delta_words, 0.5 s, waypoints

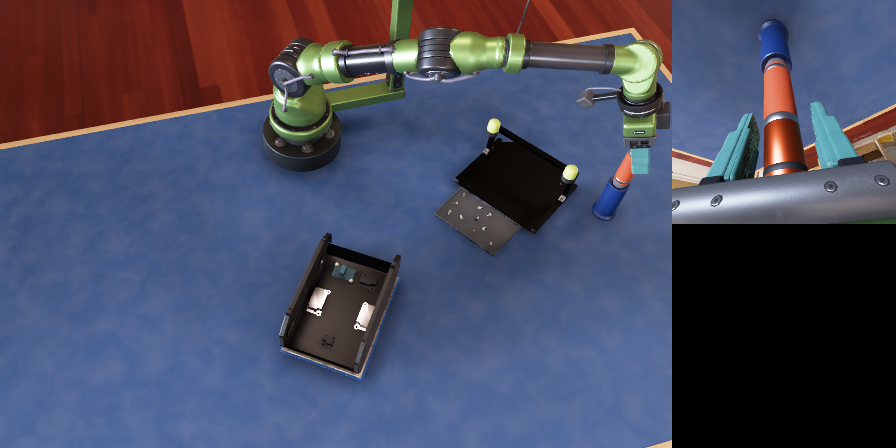R 557 909 786, 35 93 -9, 28 -2 96, 52. Camera 1086, 0 82 57, 100 0 0

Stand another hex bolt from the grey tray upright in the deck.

R left 22 up 69 away 7
